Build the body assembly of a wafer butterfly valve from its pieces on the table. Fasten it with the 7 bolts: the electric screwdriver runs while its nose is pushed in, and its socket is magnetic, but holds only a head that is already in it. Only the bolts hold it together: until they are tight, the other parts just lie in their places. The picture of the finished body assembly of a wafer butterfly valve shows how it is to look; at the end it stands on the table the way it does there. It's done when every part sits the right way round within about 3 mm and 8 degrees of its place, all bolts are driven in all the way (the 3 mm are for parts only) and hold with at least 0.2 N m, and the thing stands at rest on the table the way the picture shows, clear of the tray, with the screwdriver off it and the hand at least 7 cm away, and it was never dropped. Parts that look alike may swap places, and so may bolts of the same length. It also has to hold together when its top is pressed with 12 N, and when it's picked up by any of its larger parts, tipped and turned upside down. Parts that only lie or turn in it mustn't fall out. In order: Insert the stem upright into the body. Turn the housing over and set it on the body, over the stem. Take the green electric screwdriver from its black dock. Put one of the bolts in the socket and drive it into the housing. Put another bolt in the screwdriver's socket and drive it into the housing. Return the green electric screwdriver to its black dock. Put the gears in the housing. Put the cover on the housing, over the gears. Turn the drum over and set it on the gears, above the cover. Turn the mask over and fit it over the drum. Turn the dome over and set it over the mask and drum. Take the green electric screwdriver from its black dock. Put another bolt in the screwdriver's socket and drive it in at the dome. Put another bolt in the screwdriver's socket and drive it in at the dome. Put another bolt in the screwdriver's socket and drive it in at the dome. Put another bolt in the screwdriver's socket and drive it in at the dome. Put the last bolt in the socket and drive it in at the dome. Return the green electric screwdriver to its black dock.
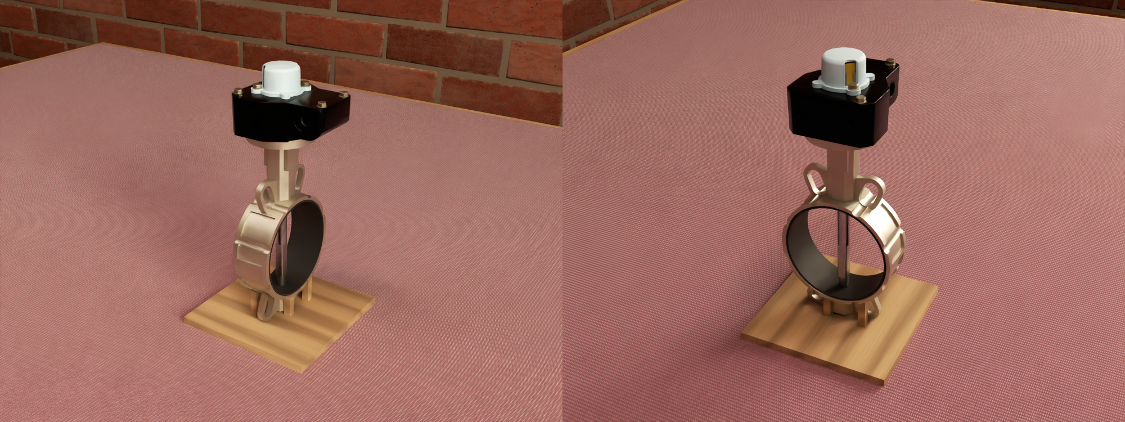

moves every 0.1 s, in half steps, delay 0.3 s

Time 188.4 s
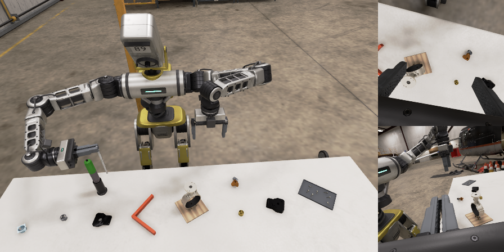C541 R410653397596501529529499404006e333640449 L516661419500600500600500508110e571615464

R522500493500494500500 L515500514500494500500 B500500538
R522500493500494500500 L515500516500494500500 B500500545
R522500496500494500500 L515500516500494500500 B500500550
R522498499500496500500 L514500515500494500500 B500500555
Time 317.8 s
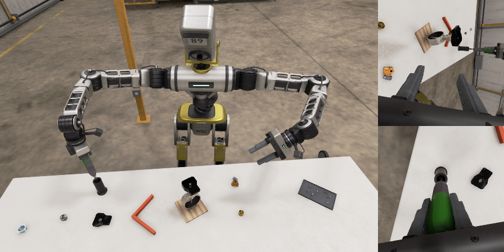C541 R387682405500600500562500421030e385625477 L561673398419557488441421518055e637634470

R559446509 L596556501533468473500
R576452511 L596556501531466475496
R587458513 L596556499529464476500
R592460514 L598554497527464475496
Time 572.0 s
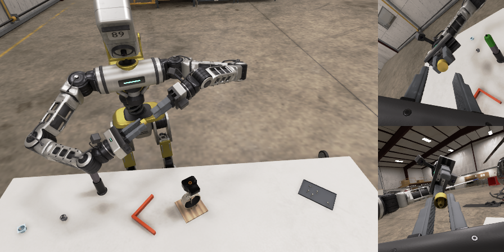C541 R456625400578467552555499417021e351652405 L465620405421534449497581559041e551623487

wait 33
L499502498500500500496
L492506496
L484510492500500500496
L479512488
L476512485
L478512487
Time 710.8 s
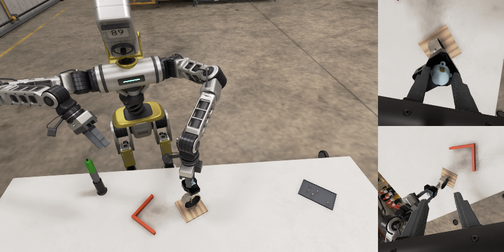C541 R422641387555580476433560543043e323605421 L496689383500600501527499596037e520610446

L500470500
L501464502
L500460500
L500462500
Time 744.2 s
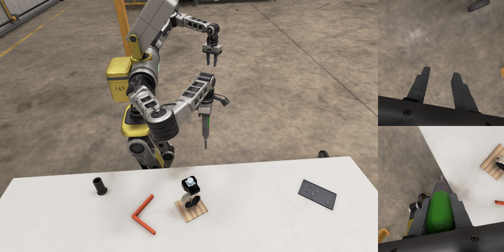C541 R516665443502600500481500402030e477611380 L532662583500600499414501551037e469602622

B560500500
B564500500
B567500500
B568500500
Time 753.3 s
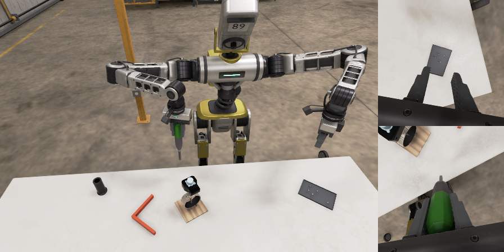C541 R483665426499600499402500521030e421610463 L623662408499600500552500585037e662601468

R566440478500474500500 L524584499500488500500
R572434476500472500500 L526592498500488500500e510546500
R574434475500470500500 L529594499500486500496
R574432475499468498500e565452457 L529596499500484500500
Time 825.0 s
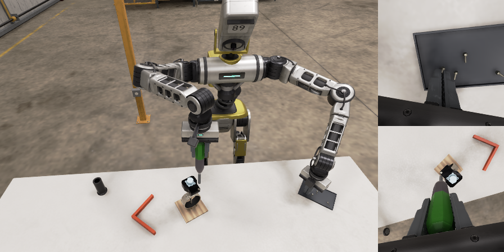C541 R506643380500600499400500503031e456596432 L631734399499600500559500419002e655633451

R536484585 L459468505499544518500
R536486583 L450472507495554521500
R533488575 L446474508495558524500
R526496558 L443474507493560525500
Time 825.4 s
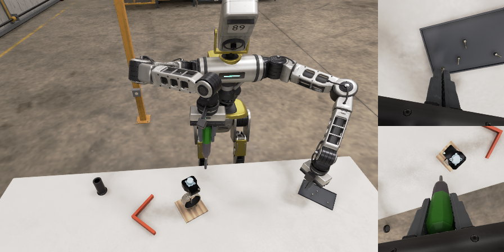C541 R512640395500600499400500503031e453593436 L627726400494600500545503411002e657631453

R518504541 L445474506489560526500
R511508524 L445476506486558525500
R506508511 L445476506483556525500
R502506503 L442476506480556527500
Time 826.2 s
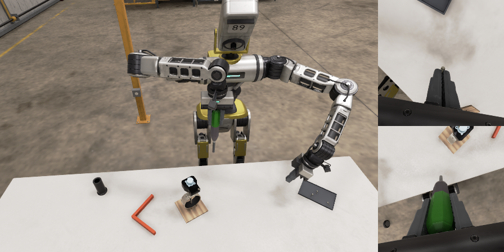C541 R521640414500600499400500503031e453590438 L603715403460592504461487409002e659633456

L443480507469550528500
L443482507467548527500
L442480506465548526500
L440480507461546529500
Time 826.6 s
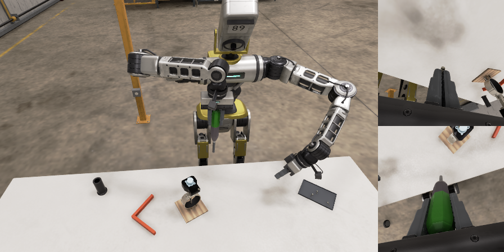C541 R521640414500600499400500503031e453589439 L590710404445583506434460437002e658635455

L442478508461544529500
L444478509459542528500
L445478506457540529500
L445480506455538531500
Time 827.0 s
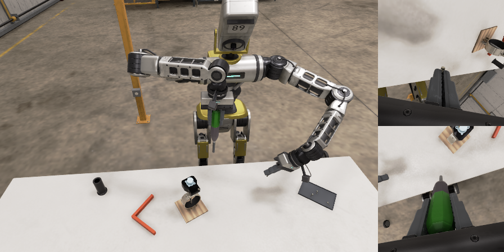C541 R520640414500600499400500503031e453589439 L577706405431572507428434477002e657641455

L445480506454536529500
L443478507451534529500
L443478507451530529500
L443478507450528530500
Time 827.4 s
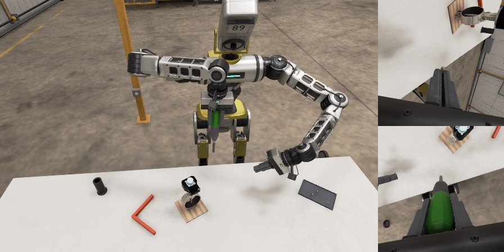C541 R521640414500600499400500503031e453589439 L565701407419558509444420521002e654648455

L445478506447526529500
L445478506447524529500
L445478506447522529500
L446478508445518531500
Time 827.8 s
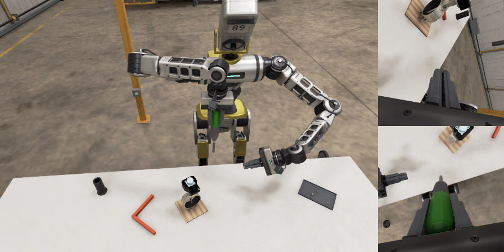C541 R521640414500600499400500503031e453589439 L552696408411543510471426561002e650656454

L446478508445516531500
L446478508444514529500
L448480507450510527500
L449484505459506523500
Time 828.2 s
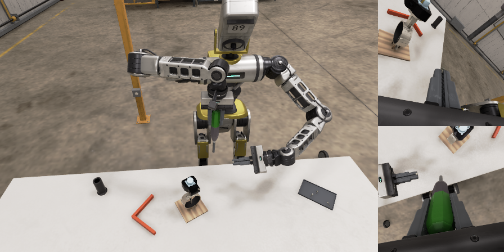C541 R521640414500600499400500503031e453589439 L540691410404527511497454589002e643666455

L454488505469504515500
L461494504482502509500
L468498504491500504500
L474498505
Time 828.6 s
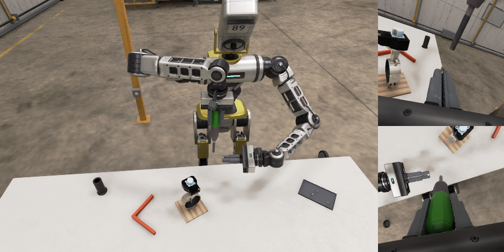C541 R521640414500600499400500503031e453589439 L529687411401512512510490599002e634675456

L481500504
hold
L498500501
hold
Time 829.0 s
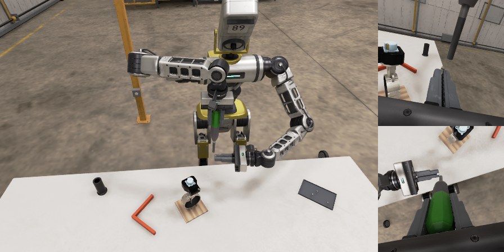C541 R521640414500600499400500503031e453589438 L521686412401508511511500599002e628678455

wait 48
R500502497
R501506494
R501508494
R501508494
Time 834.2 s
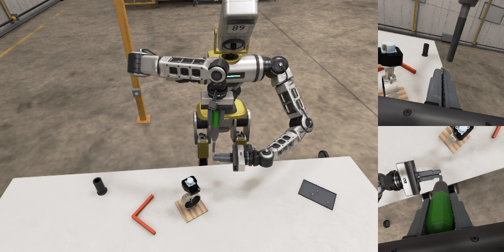C541 R521640414500600499400500503031e453589439 L520686412401508511511500599002e628678455

R500508497
R500508497
R500506500
R500506500
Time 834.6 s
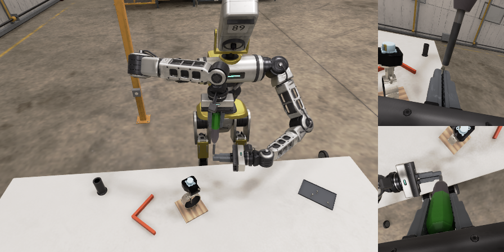C541 R521642413500600499400500503031e453590438 L520686412401508511511500599002e628678455

R500506500 L500498500
R500508500
R500508500
R500508500
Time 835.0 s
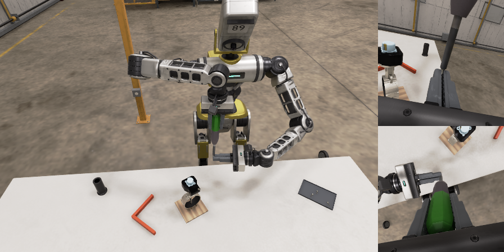C541 R521644412500600499400500503031e453591437 L520686412401509511511500599002e628678455

hold
hold
hold
R501502502
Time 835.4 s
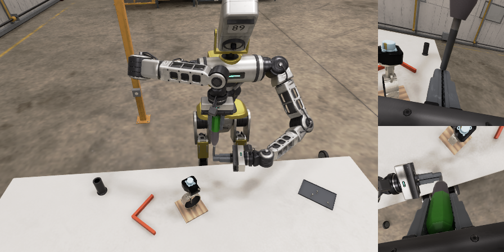C541 R521645412500600499400500503031e453591437 L520687412401509511511500599002e628678454

R500498503
R500496503
R500496500
R500496500
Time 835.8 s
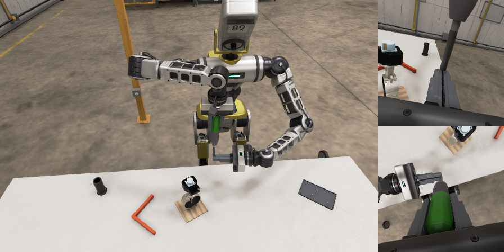C541 R521645412500600499400500503031e453591437 L520686412401509511511500599002e628678454

hold
hold
R500498500
hold
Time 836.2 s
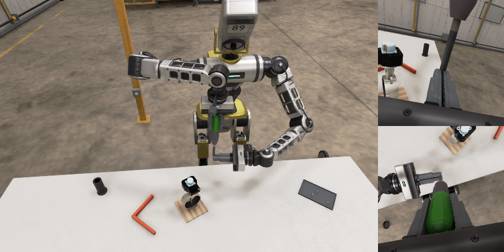C541 R521644412500600499400500503031e453591437 L520686412401509511511500599002e628678454

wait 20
L500500500500500500514
L500500500500500500507
hold
hold
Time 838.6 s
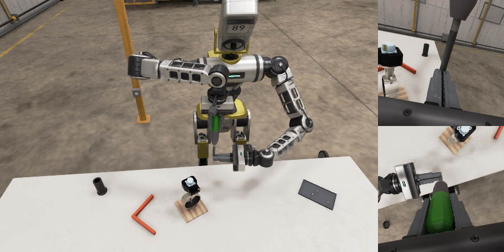C541 R521644412500600499400500503031e453591437 L520686412401508511511500599004e628678455

L500500500500500500508
R501496502
R500494500
R500488500
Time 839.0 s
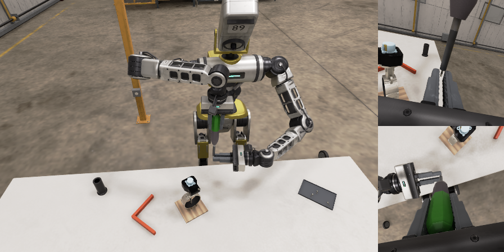C541 R521644412500600499400500503031e453591437 L520686412401508511511500599010e628678454

R500482500
R501480502
R501480502
R500486500
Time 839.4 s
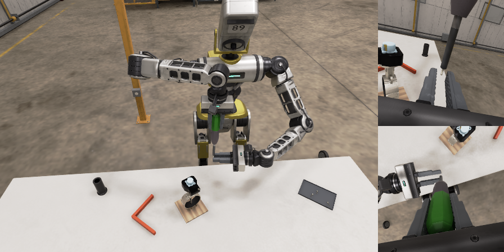C541 R521643412500600499400500503031e453591437 L520686412401508511511500599016e628678454

hold
hold
hold
hold
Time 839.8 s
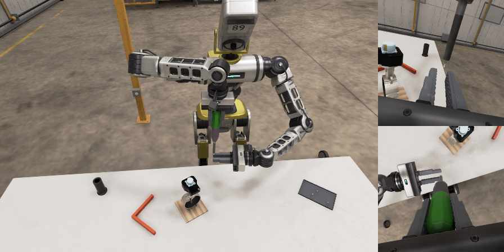C541 R521639412500600499400500503031e453590438 L520686412401508511511500599016e628678454

hold
hold
hold
hold
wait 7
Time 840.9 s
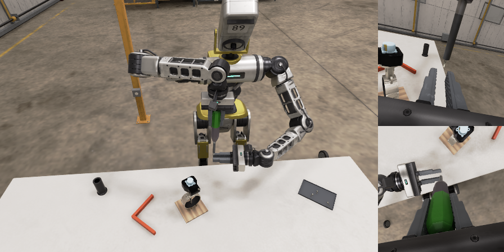C541 R521639412500600499400500503031e453590438 L520686412401508511511500599016e628678454

hold
hold
hold
hold
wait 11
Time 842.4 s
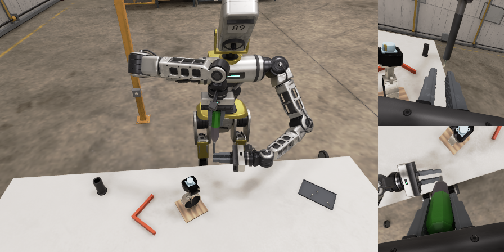C541 R521639412500600499400500503031e453590438 L520686412401508511511500599016e628678454

hold
hold
hold
hold
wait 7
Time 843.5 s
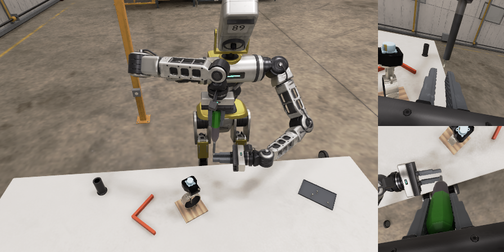C541 R521639412500600499400500503031e453590438 L520686412401508511511500599016e628678454

hold
hold
hold
hold
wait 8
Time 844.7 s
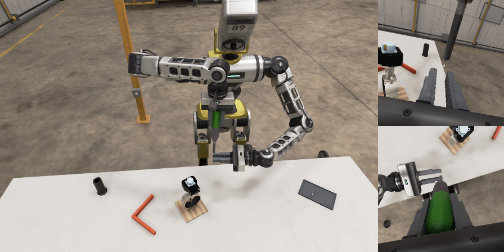C541 R521639412500600499400500503031e453590438 L520686412401508511511500599016e628678454

hold
hold
hold
hold
hold
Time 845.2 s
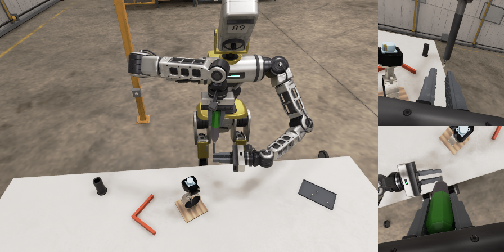C541 R521639412500600499400500503031e453590438 L520686412401508511511500599016e628678454

hold
hold
hold
hold
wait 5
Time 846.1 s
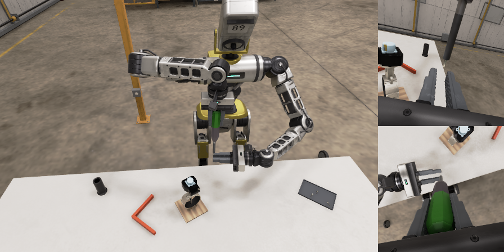C541 R521639412500600499400500503031e453590438 L520686412401508511511500599016e628678454

hold
hold
hold
hold
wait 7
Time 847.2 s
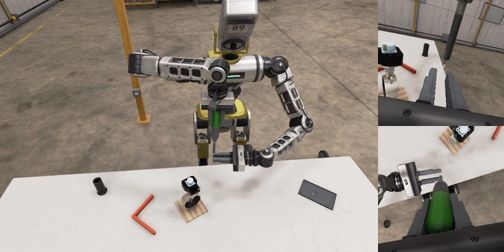C541 R521639412500600499400500503031e453590438 L520686412401508511511500599016e628678454

hold
hold
hold
hold
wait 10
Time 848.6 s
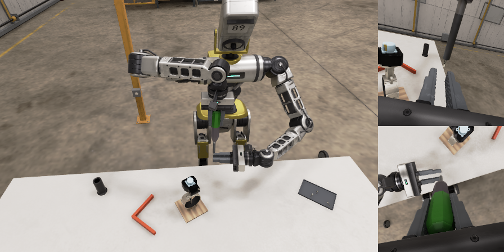C541 R521639412500600499400500503031e453590438 L520686412401508511511500599016e628678454

hold
hold
hold
hold
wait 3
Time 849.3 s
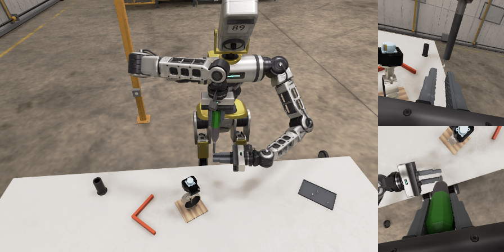C541 R521639412500600499400500503031e453590438 L520686412401508511511500599016e628678454

hold
hold
hold
hold
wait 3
